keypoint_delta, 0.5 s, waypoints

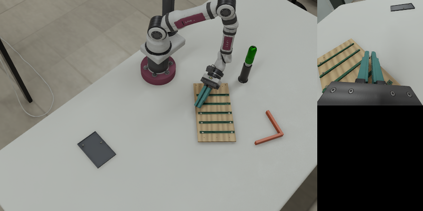R 180 1296 861, -48 48 -74, -73 24 64, 6. Camera 1345, 0 83 55, 100 0 0

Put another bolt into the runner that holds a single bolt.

R552511540583485471581475446
